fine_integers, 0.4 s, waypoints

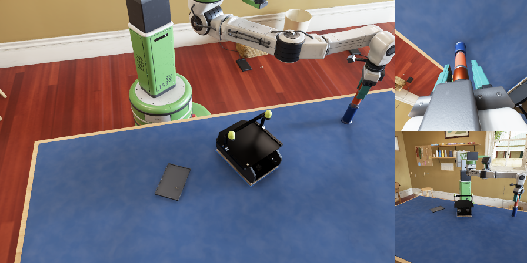R 927 320 937, 0 0 -100, 47 -88 0, 50. Base. Camera 1205 -844 1819, -49 44 -75, 67 74 0
92709,32007,93735,-30465,-7614,51,4961,0,0,0

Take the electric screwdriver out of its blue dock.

92732,32013,92688,-30465,-7615,55,4961,1,-4,-1
